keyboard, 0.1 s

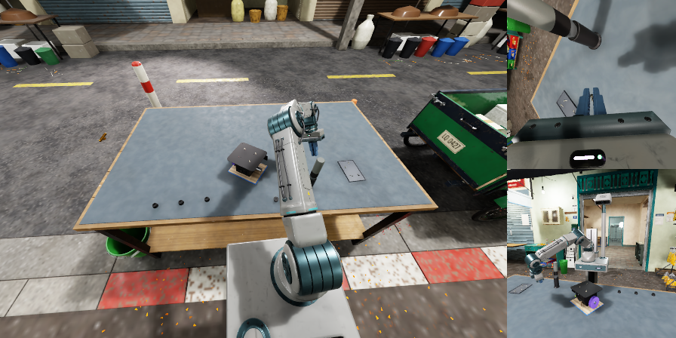R 320 642 615, 28 82 -49, -70 53 49, 6. Base. Camera 758, 0 78 62, 100 0 0

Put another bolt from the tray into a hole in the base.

> a19 r8 s2 k4 q5 x6
